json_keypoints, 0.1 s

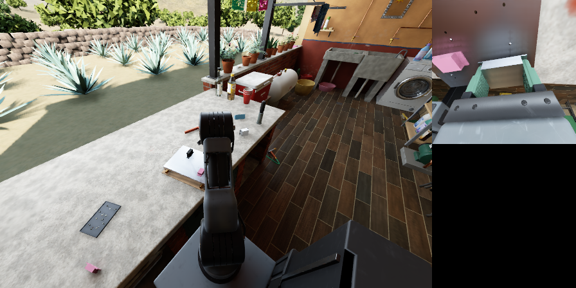R 388 -339 64, 0 0 -100, 25 -97 0, 62. Base. Head -50 42. Camera -6 102 733, 48 -57 -67, -77 -64 0
{"arm": {"points": [387.8, -340.1, 184.2, 378.4, -299.9, 64.4, 398.5, -379.0, 64.1]}, "base": [0.0, 0.0, 0.000], "head": [-0.874, 0.733]}

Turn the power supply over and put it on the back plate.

{"arm": {"points": [384.0, -341.1, 180.6, 375.8, -305.7, 60.7, 393.4, -375.2, 60.4]}, "head": [-0.872, 0.734]}
